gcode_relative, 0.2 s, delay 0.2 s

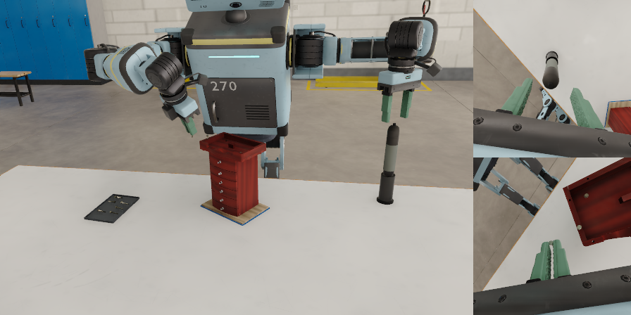R 447 -73 230, -46 11 -88, 60 77 -21, 6. L 380 487 263, 0 0 -100, 64 -77 0, 62. Base. Camera 1449 275 575, -90 -20 -38, -20 98 -4

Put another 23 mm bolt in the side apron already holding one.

T1 G91 G1 X-7.3 Y21.6 Z4.7 A5.1 B1.0 C1.8 S0.0
